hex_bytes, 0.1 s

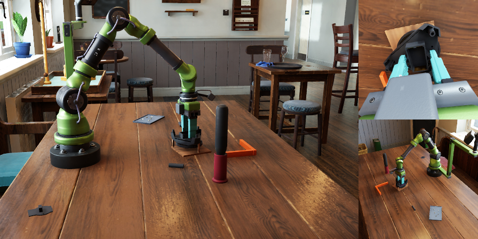R 37 423 1393, 2 100 -2, -41 2 91, 47. Camera 489, 0 26 97, 100 0 0

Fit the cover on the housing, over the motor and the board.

7F67F88188008008009AA
